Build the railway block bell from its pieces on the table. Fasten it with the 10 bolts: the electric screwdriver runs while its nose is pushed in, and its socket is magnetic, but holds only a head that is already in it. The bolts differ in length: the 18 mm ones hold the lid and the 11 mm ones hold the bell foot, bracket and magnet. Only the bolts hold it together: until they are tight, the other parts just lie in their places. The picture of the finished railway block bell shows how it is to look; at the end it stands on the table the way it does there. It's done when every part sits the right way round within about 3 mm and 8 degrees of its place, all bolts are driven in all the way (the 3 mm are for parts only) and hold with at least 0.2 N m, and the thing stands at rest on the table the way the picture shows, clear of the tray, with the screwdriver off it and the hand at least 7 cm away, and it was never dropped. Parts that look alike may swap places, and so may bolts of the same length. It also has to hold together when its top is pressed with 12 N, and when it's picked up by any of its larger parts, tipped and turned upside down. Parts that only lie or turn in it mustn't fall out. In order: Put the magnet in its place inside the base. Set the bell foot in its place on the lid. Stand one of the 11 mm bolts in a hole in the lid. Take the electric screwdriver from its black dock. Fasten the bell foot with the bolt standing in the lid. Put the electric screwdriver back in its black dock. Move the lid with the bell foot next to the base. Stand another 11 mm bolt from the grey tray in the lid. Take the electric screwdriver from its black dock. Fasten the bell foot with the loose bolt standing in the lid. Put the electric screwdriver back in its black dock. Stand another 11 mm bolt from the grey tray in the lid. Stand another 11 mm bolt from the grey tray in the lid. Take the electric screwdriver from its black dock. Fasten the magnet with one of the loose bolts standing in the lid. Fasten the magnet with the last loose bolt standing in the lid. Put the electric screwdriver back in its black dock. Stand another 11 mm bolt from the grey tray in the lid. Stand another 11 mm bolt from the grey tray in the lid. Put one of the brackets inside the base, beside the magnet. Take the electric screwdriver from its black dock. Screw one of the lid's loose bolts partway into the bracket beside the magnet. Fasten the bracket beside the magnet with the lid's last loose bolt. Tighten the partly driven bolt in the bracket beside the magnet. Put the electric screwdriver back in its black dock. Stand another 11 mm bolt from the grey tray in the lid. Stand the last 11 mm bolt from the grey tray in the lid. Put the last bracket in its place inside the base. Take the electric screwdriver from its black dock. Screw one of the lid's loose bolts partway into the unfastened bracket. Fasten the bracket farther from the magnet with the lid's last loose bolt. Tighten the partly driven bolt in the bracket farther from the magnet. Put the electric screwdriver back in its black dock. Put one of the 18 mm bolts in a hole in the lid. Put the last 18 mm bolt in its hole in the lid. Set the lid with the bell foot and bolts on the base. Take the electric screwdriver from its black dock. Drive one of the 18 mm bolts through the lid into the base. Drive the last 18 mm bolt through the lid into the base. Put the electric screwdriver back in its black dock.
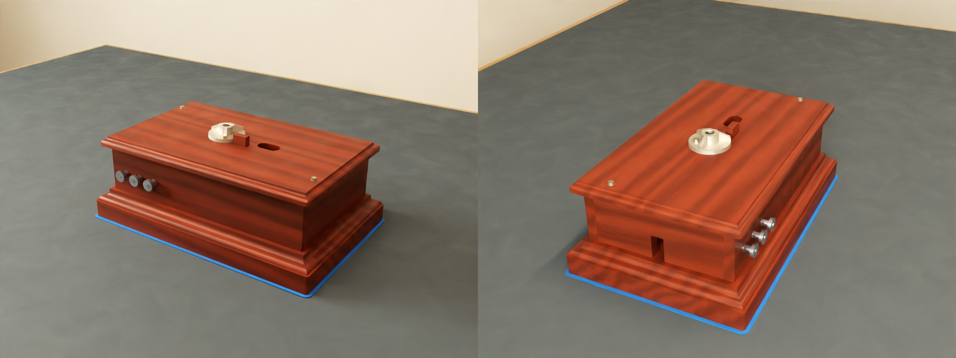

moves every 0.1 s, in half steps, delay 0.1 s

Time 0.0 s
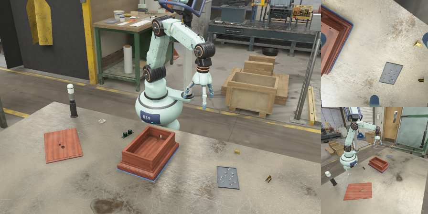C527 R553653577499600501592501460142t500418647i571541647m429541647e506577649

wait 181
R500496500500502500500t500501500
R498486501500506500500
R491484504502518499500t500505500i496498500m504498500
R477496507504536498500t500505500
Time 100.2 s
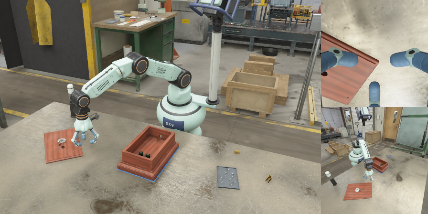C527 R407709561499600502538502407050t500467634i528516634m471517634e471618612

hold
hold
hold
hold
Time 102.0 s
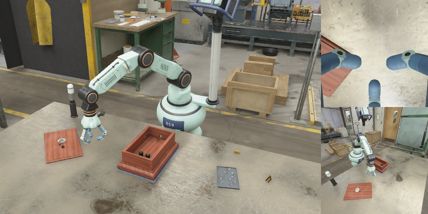C527 R425701556499600501554501416023t500478629i516509627m484509627e481606612

R595478475501476497500t500497502i505503504m495503504
R596480476501476497500t500496505i508505507m492504507
R596482476499476498500t500496504
R596484476499476498500t500500501i500500502m500500502
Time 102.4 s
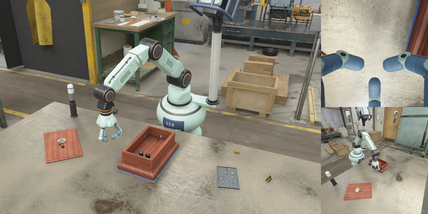C527 R443697551500600501567501426033t500475633i521512632m479512632e492597613

R597484476501474497500t500502500i499499501m501499501
R596486476501474497500t500503500i499499500m501500500
R594488477498474496500t500506498i496498497m504498497
R594490477498474496500t500509496i491495494m509495494
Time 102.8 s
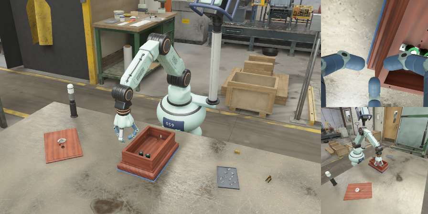C527 R465694546501600501580500440029t500478632i519511632m481511632e502591613

R596492476499474498500t500512493i486492490m514492490
R596494476499474498500t500509495i489494493m511493493
R596498476499472498500t500509496i490494494m510494494
R596500476499472498500t500504500i496498500m504498500
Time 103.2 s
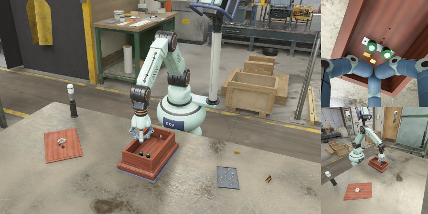C527 R486693540501600500591499458001t500490626i507504624m493504624e510588613

R595500475498472496500t500506500i494497499m507497498
R595502475498472496500t500504500i495497499m505497499
R597504476499472498500t500506498i492496496m508496496
R596504476499472498500t500504499i495497498m505497497
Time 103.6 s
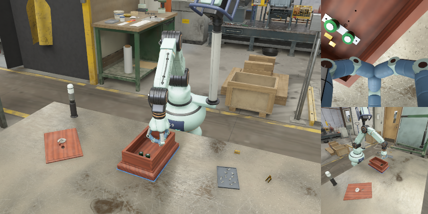C527 R508693535502600500598498479000t500492628i507504627m494504628e518588610

R593508476499472498500t500504500i496497499m504498498
R593512476497472499500t500503500i496498499m504498499
R596514476496472497500t500496504i504502505m497502505
R591514476498474496500m497502504
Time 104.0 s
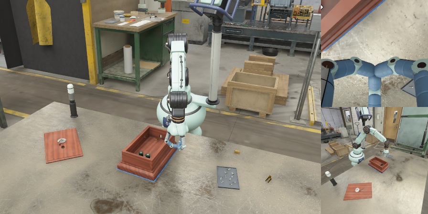C527 R528695529503600499600497501000t500492631i507504629m493504630e525591606

R593516476499474498500
R593520476497476499500
R595520475496476497500m499500500
R595520475496476497500
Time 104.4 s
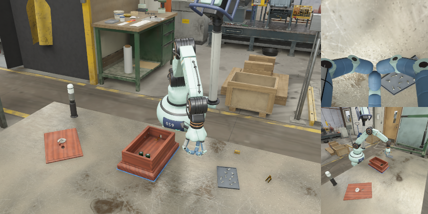C527 R552700523504600499597496522007t500489633i510506633m491506633e534596601

R594522477497476499500
R597526478497476499500
R598526477497476499500
R592528478497478499500
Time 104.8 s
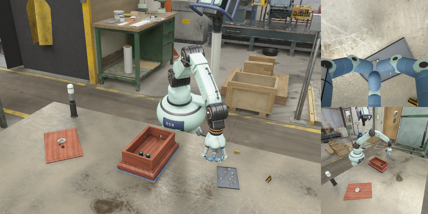C527 R571705518504600498592497538007t500489633i510506633m490506633e545605595

R583530478497480499500
R569530481499482498500
R557528485499484498500
R540526491496486497500
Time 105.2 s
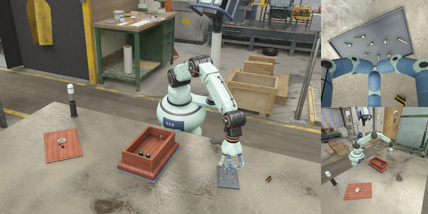C527 R587711514505600499586497551007t500489633i510506633m490506633e554616590

R521524496497490499500
R506518499
hold
R499500498499500498500
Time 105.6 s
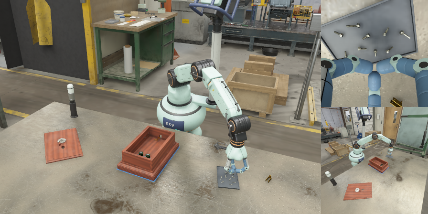C527 R590715514505600498584497555007t500489633i510506633m490506633e555619589

hold
R498500501
hold
hold
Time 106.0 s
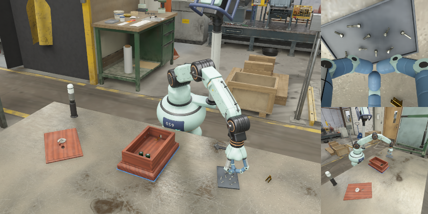C527 R589715514506600498584496555007t500489633i510506633m490506633e555618589

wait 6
R500502500
R499516503500496500500
R496528506498492501500
R494530505498492501500
R494528505500494500500
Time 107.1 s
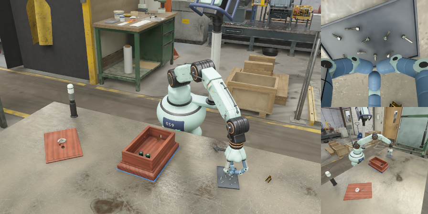C527 R589719514506600497582497558007t500489633i510506633m490506633e555619589

R497524504500496500500
R500518500
R500508500
hold
